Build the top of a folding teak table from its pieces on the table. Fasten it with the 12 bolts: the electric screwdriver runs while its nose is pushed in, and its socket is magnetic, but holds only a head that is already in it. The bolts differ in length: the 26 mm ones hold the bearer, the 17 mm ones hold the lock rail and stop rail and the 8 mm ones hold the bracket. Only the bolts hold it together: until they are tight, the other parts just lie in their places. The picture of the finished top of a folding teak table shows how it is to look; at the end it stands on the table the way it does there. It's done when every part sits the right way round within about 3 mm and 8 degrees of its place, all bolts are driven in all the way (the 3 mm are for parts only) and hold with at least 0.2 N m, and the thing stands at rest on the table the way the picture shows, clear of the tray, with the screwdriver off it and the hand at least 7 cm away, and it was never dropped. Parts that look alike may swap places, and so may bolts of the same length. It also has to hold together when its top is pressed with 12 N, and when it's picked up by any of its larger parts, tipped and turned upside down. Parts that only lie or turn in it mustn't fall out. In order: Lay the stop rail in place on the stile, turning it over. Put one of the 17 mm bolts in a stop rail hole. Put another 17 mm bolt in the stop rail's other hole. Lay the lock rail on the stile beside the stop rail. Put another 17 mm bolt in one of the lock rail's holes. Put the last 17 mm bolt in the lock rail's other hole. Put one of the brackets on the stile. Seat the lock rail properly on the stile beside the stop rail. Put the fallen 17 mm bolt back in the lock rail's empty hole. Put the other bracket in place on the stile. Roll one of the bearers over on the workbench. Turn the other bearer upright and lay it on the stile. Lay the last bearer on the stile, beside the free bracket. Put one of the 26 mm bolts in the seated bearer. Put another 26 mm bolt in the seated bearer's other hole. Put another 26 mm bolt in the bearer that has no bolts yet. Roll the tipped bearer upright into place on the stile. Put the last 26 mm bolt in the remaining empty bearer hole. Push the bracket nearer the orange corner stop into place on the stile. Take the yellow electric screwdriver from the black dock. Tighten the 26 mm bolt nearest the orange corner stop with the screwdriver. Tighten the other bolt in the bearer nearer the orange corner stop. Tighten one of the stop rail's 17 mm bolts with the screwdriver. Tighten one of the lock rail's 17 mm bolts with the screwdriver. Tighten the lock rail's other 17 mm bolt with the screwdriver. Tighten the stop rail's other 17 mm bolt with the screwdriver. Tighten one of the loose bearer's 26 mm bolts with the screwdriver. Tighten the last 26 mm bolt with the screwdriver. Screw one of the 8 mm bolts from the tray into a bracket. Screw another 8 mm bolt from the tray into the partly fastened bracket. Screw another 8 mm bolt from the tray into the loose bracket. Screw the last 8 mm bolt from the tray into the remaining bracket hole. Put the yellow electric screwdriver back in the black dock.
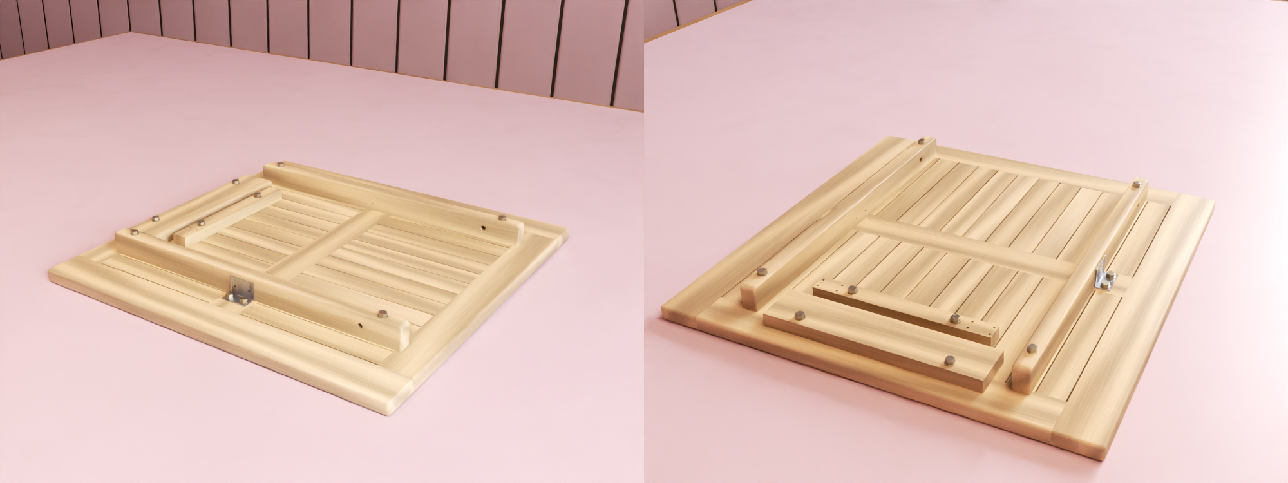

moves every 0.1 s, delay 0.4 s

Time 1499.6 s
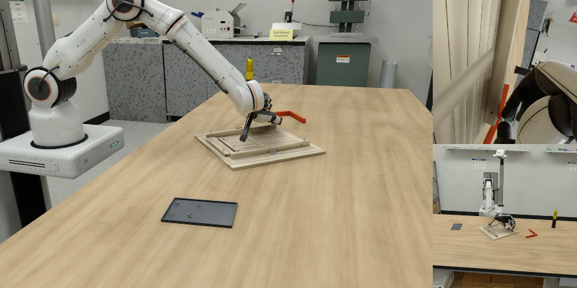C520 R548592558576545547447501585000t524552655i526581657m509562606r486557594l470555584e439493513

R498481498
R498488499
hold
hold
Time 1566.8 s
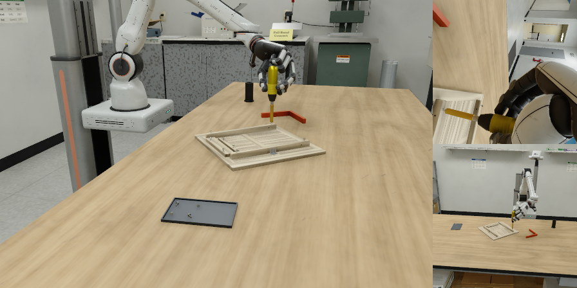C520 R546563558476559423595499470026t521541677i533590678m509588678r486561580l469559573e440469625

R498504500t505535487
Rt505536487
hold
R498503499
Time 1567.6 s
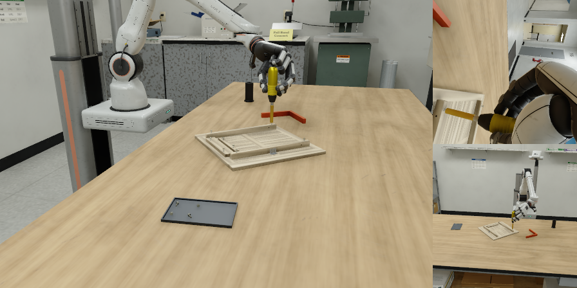C520 R546563558476559423595499470024t521542676i534589678m509587678r486561580l469559573e440469625

hold
R498504499
R498504499
Rm499483492
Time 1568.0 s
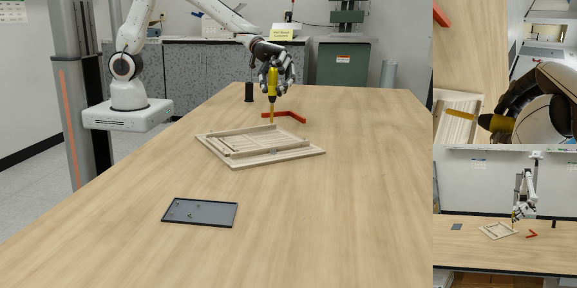C520 R546564558476559423595499470024t521542676i534589678m509587678r486561580l469559573e440469625

R498504499
hold
R498504499
hold
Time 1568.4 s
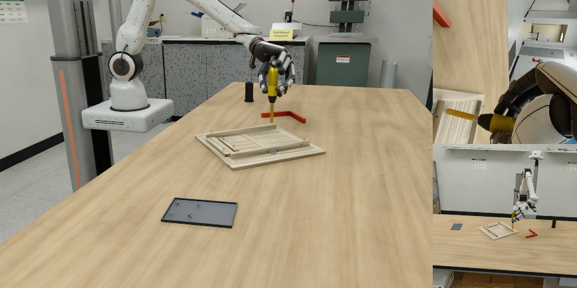C520 R546564558476559423595499470024t521542676i534589678m509587678r486561580l469559573e440469625

hold
hold
hold
hold
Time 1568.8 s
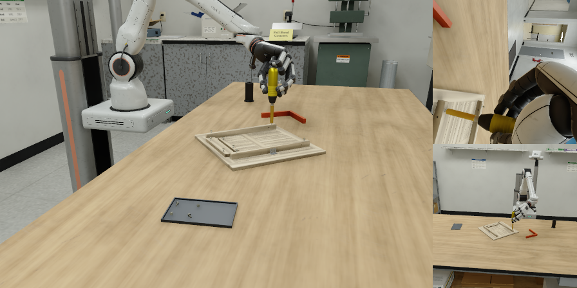C520 R546564558476560423595499470024t520542676i534589678m508587678r486561580l469559573e440469625

hold
R498504500
hold
R498504499
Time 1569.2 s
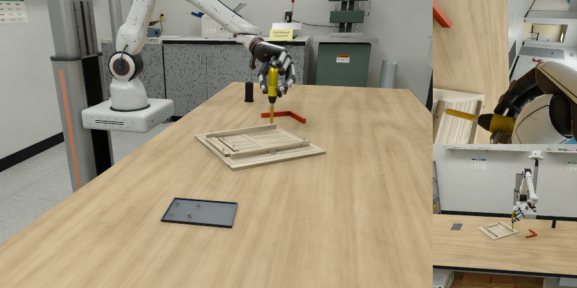C520 R546564558476560423595499470024t520542676i534589678m508587678r486561580l469559573e441469625

Rt506536487
R497504499
hold
R498504499
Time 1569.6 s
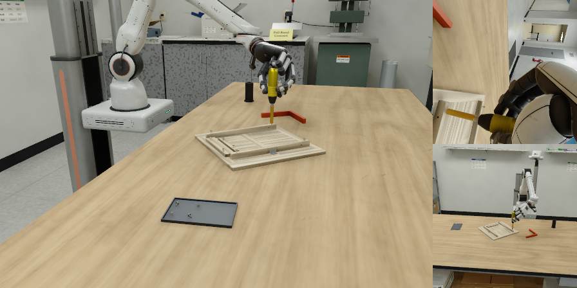C520 R546565559476559423595499470024t520542676i534589678m508587678r486561580l469559572e441469625

Ri497483494
R498504499
hold
R498504500
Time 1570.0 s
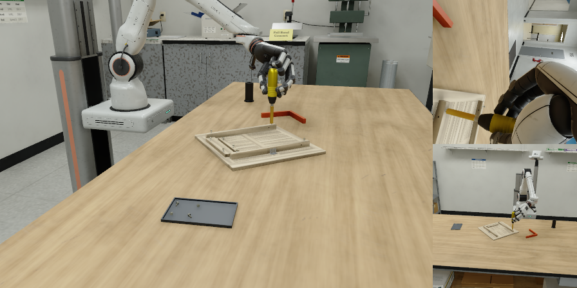C520 R546565558476560423595499470024t521542676i534589678m508587678r486561580l469559572e441469625

hold
R498504499
Ri498484495
hold
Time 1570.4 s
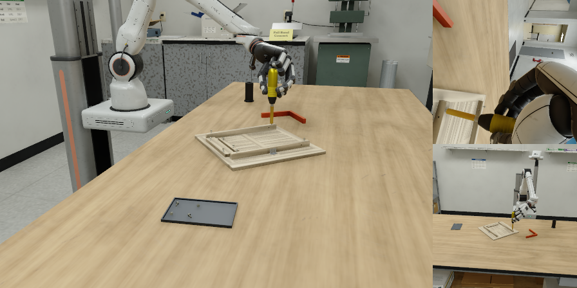C520 R546565558476560423595499470024t520542676i533589677m508587678r486561580l469559572e441469625

hold
hold
hold
R498504500
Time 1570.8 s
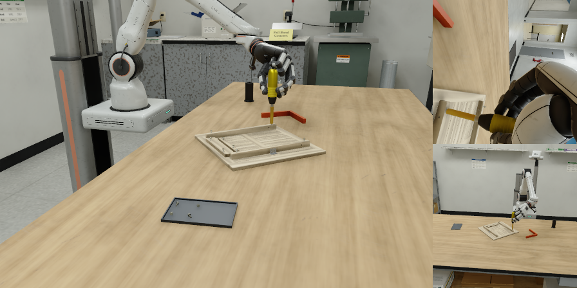C520 R546565558476560423595499470024t520542676i533589678m508586678r486561580l469559572e441470625

hold
R498504499
R498504499
hold
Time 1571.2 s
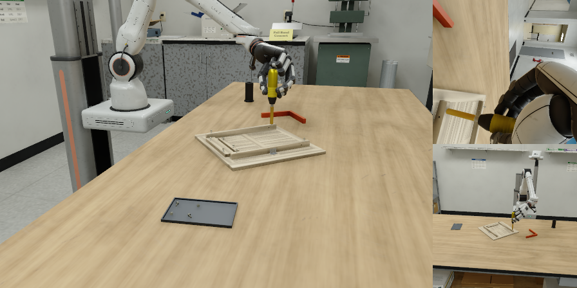C520 R546565558476560423595499470024t520542676i533589678m508587678r486561580l469559572e441470625

hold
R498504499
hold
R498504499
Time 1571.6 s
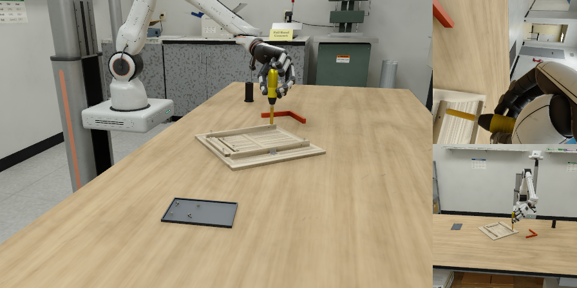C520 R546566559476560423595499470024t520542676i533589678m508587678r486561580l469559572e441470625

hold
hold
Rt510537487m500485494
R498503500
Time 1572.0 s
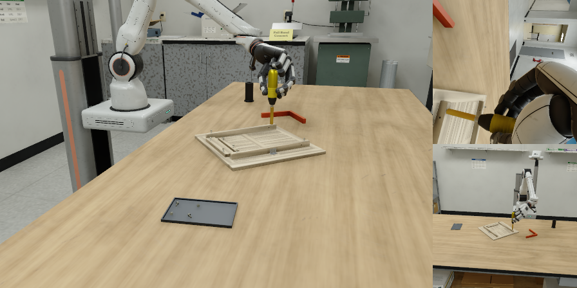C520 R546566558476560423595499470024t520542676i533589678m508587678r486561580l469559572e441470625

hold
hold
hold
hold
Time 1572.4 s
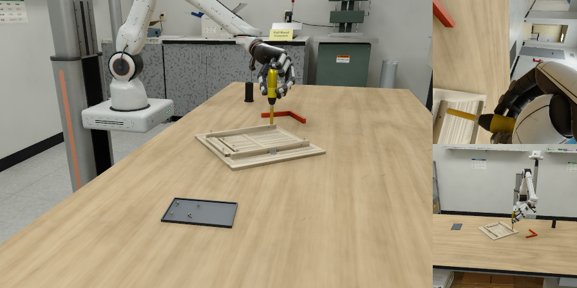C520 R546566558476559423595499470024t519541677i533588677m508585677r486561580l469559572e441470625

hold
hold
hold
hold
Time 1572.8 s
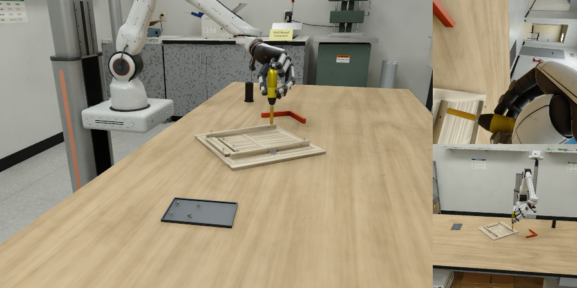C520 R546566558476559423595499470024t520542677i533588677m509586677r486561580l469559572e441470625

Rt509537486
hold
Rt509534488m499486494r500500499
R498502499t508527491i498489496m499489495
R498500499t507522493i498491497m500491496
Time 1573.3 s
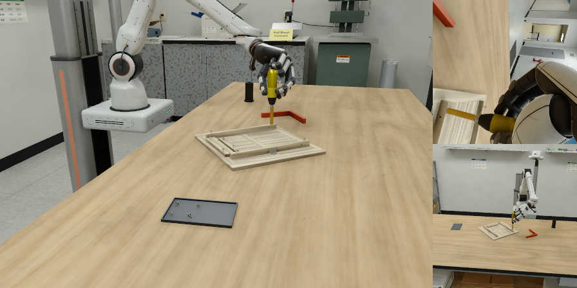C520 R546566558476559423595499470024t520542677i533588677m509585677r486561580l469559572e441470625

R495500501500500496500t507519495i499493498m500493497
R490502503498500492500t507517496i499494499m500494498
R485503504496500488500t506516496m500495498
R482504505496500486500t506515497i499495499
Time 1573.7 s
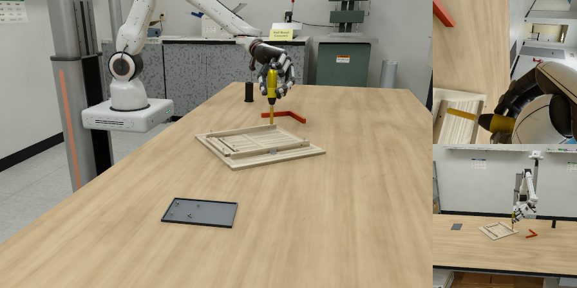C520 R546566558476559423595500470024t520541677i533588677m508585677r486561579l469559572e441470625

R482505505496501486500t506514497m500496499
R483506504496501486500
R485506504496500487500t505513497i499495499m500496498
R488505503497500490500
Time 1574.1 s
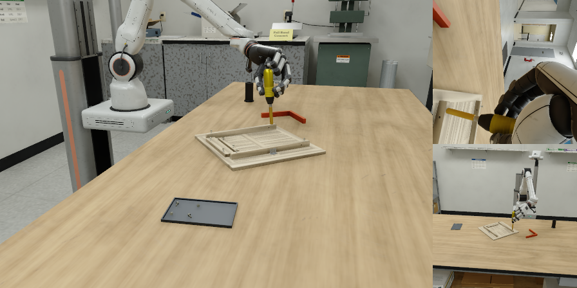C520 R543565559482559421595488470025t521540677i533589678m508585678r486561579l469559572e437468626

R493503502498500494500t505512497i499496499
R497500500
R498497500m500497498
R499494500t504512497
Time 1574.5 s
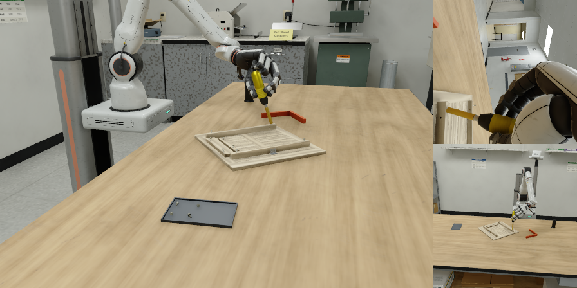C520 R536567562495556418590467472026t521540677i533589678m509586678r486561579l469559572e433466627

R501489500501501502500
R504485498502501506500t502512498
R508484497503500509500t499511498i500494498m500497499
R510484496504500510500
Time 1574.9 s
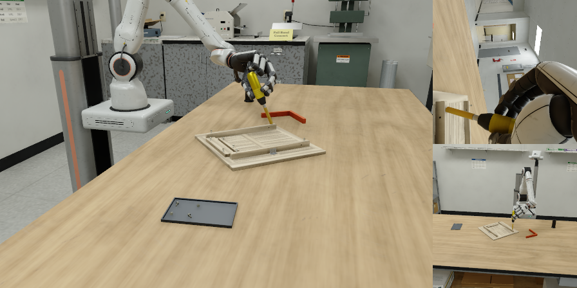C520 R535567562498555416588462473026t523540677i533589678m509586678r486561579l469559572e432466627

R507489497503500506500
Rt499511497
hold
hold
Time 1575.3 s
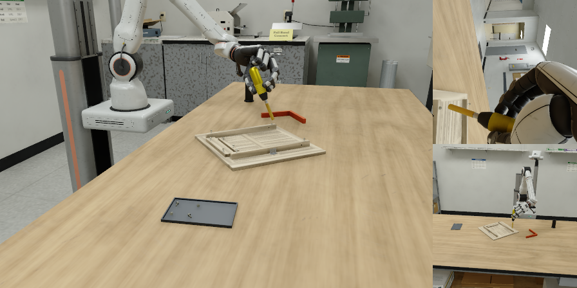C520 R536562561492556418591471471026t525541677i533591678m509586677r486561579l469559572e430465627

Rt498511497
hold
hold
hold
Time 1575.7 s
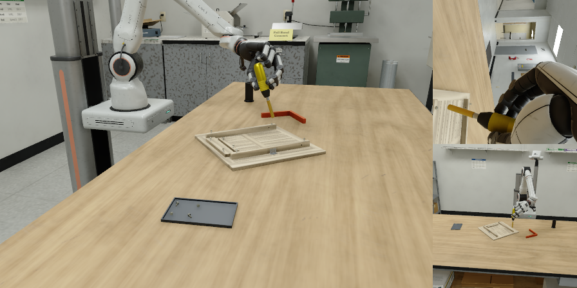C520 R538559561489558419593477470026t524541677i534590678m509586678r486561579l469559572e429465627

hold
hold
Rt498511497
hold
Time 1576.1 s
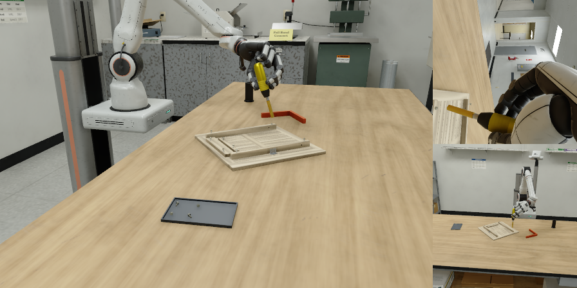C520 R538559561489558419593476470026t523541677i534590678m509586678r486561579l469559572e429465627

hold
Ri499495499
hold
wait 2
Rt498511497
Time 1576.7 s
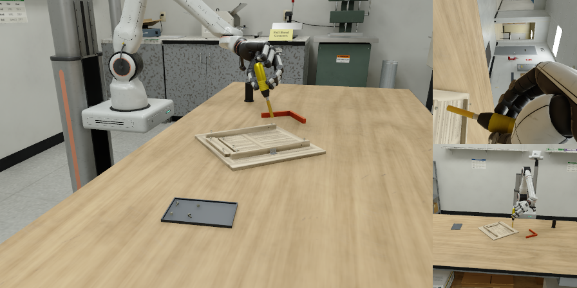C520 R538559561489558419593476470026t523541677i534590678m509586678r486561579l469559572e429465627

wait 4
Rt498511497
hold
hold
hold
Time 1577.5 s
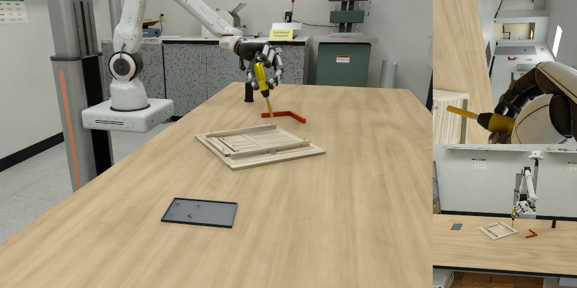C520 R538559561489558419593476470026t522541677i534590678m509586678r486561579l469559572e429465627

hold
Rt497511497
hold
hold
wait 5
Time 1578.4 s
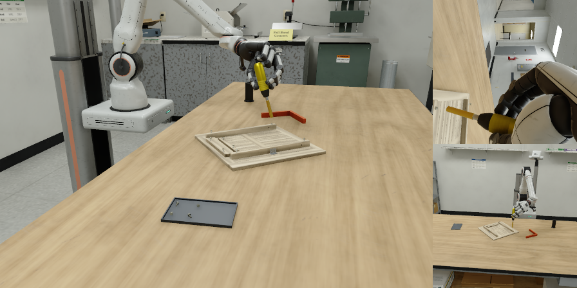C520 R538559561489558419593476470026t521540677i534590678m509586678r486561579l469559572e429465627

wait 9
R496498498500500501500
R491497496501501502500
R483495491501502502500
R476493487502503503500
R468493482502503505500
R463493479503504505500m500498499
R460496476503505506500
R461497476503505506500
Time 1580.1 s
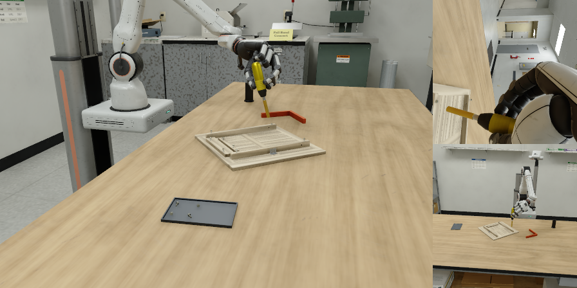C520 R536559559487558420593478469026t521540677i534590678m509586678r486561579l469559572e426465627

R461500477503505506500
R460502477503505506500
R463503479502505506500
R467504482502505505500
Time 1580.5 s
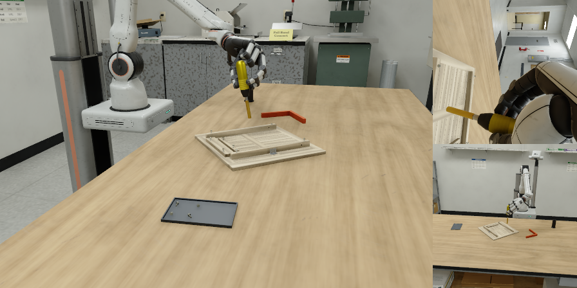C520 R519557550478560423592487463026t521540677i534590678m509586678r486561579l469559572e416463627

R477503488501503504500
R485503492501502503500
R492500496
R497499499
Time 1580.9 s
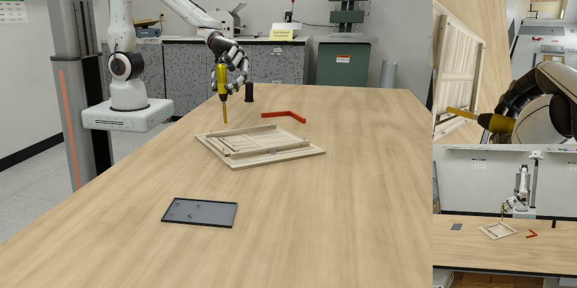C520 R503558541468561427590496457026t521540677i534590678m509586678r486561579l469559572e408462628

hold
hold
R500499500t499512497
hold
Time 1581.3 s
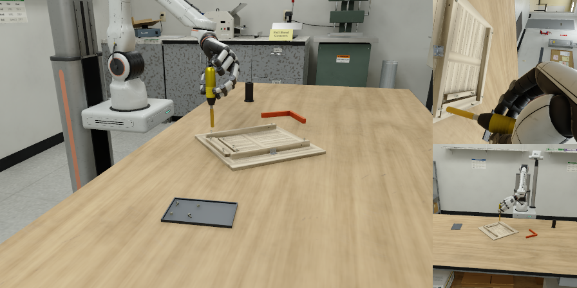C520 R493560536462561430589502454026t521540677i534590678m509586678r486561579l469559572e406462629

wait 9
R499500500t501511497m500496498
R499504499501502502500
R500507498501503503500
hold
R499501500
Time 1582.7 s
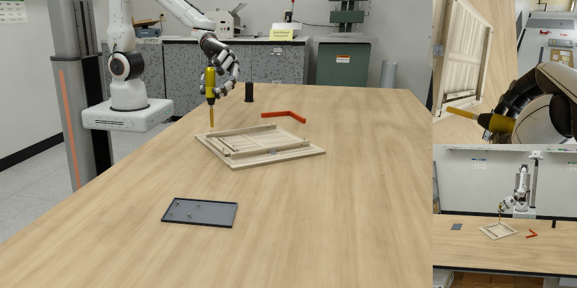C520 R493560536462561430588502453026t521541677i534590678m509586678r486561579l469559572e406462629

hold
hold
hold
hold
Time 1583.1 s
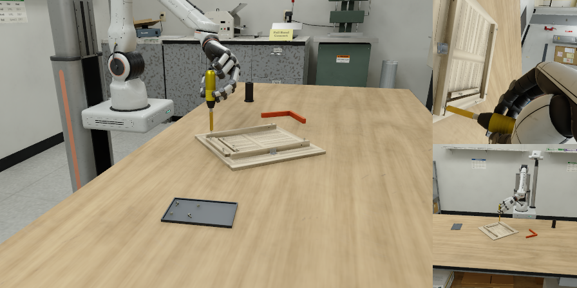C520 R493562536459560432587505451026t522541677i534590678m509586677r486561579l469559572e409462627

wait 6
R499498501
R499499501
R499501501
R500502501
R500501501
R500502500
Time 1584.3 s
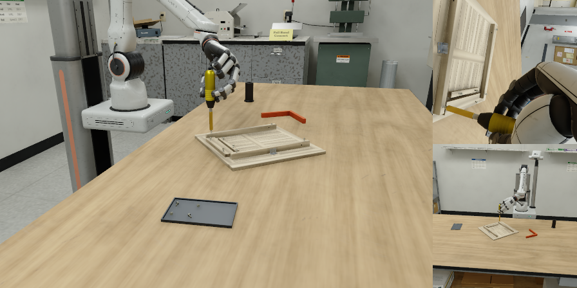C520 R493562536459560432587504451026t522541677i534590678m509586677r486561579l469559572e409462627

R499502500
R499502500
hold
hold
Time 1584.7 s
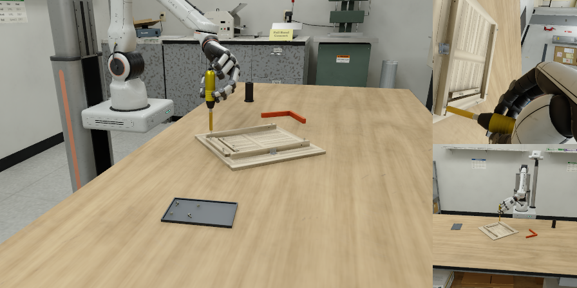C520 R493562536459560432587504451026t522541677i534590678m509586677r486561579l469559572e409462627

hold
hold
hold
R499502500t501519495i499492498m499493497r500500501l501500501
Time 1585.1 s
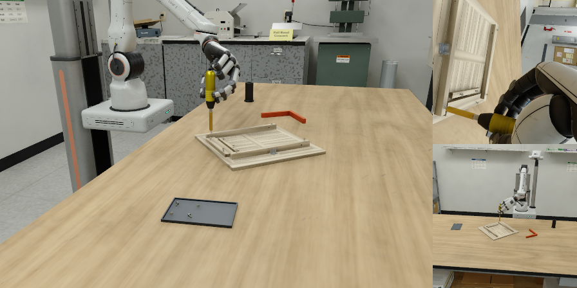C520 R493563536459560432587504451026t521540676i533589678m509586677r486561579l469559572e410462627

R499503500t503530491i498487496m499487495r500499502
Rt504537487i498483494m499484493r500500501
R499502500
R499503501501500500500r499501499
Rl500500499
R499503500
hold
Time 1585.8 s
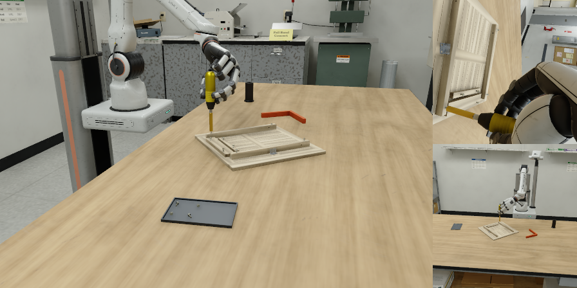C520 R493563536459560432587504451024t521542676i533589678m509585677r486561580l469559573e410462627

R499503500
R499504501
hold
hold
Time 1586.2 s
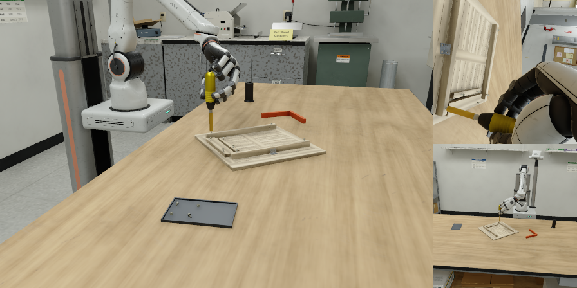C520 R493564536459560432587504451024t521542676i534589677m509585677r485561579l469559572e410462627

R499503500
R499504500
hold
hold
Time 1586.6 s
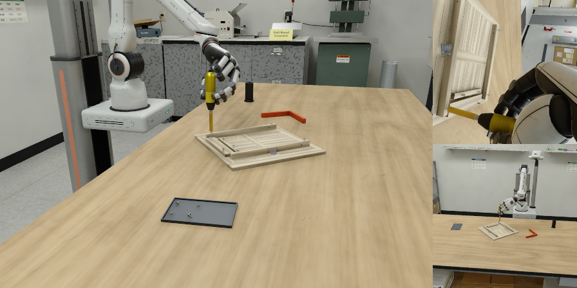C520 R493564536459560432587504451024t521542676i534589677m509585677r485561579l468559572e410462627

hold
R498504500
hold
Rt505536487
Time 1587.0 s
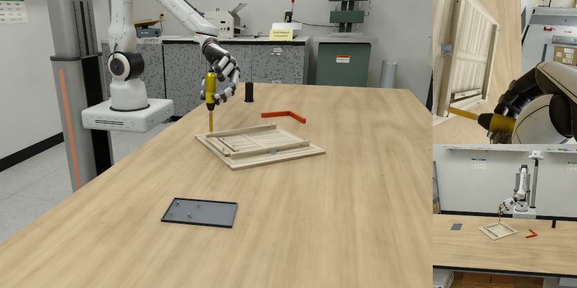C520 R493564536459560431587504451024t521542676i534589677m509585677r485561579l468559572e411462627

hold
hold
hold
hold
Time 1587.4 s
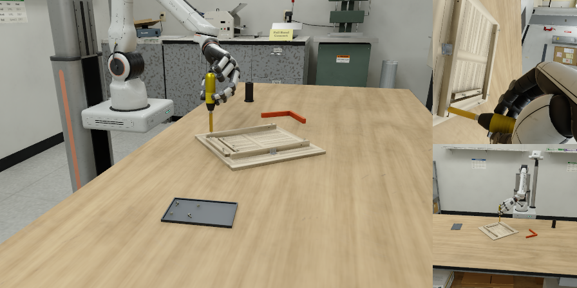C520 R493565536459560431587504451024t521542676i534589677m509585677r485561579l468559572e411462627

hold
hold
hold
R499503500
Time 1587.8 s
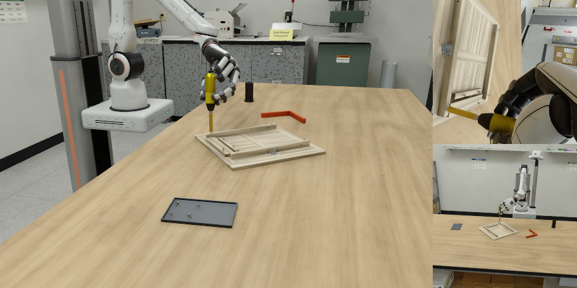C520 R493565536459560432587504451024t521542676i534589677m509585677r485561579l468559572e411462627

R499504500t506536487
hold
hold
hold
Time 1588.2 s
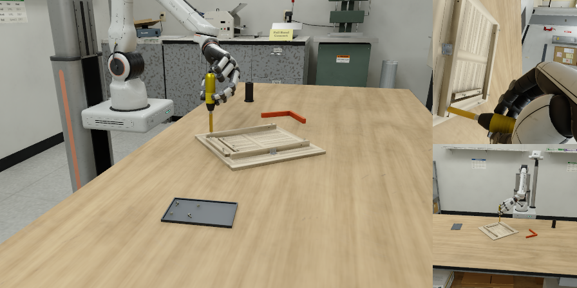C520 R493565536459560432587504451024t521542676i534589677m509585677r485561579l468559572e411462627

R499504501i497483495
hold
Rt506537487
hold
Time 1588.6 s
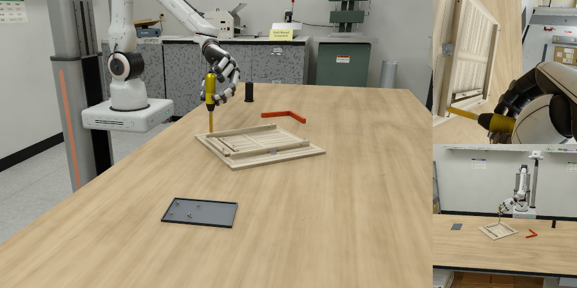C520 R493565536459560432587504451024t521542676i534589677m509585677r485561579l468559572e411462626

hold
hold
hold
R499503500
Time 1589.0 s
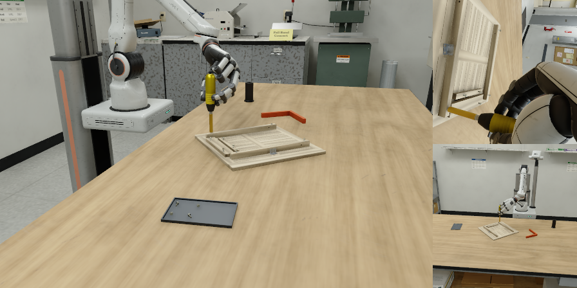C520 R493565536459560432587504451024t521542676i533589678m509585677r485561579l468559572e411462626

hold
hold
hold
R499503500
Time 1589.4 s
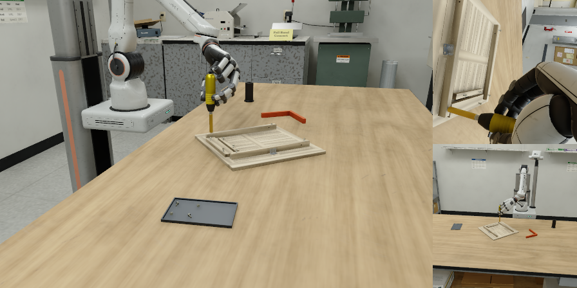C520 R493565536459560432587504451024t521542677i533589678m509585677r485561579l468559572e411462626

hold
R499504500
hold
hold
